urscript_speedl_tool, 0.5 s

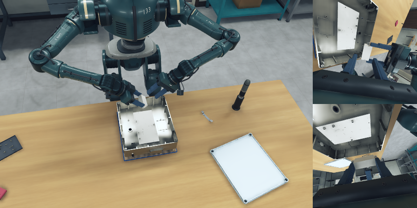R -35 1013 818, 68 72 14, -23 2 97, 59. L 27 982 831, -68 72 -14, -71 -69 -13, 45. Base. Camera 1978, 3 79 62, 100 -4 0

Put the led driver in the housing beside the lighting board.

speedl(in_tool([-0.002, -0.001, 0.005, 0.01, -0.01, 0.04]), a=5) # right
rq_move(141) # right
speedl(in_tool([0.002, 0.002, 0.003, -0.03, 0.00, -0.01]), a=5) # left
rq_move(150) # left
set_base([0.000, 0.000, 0.000])
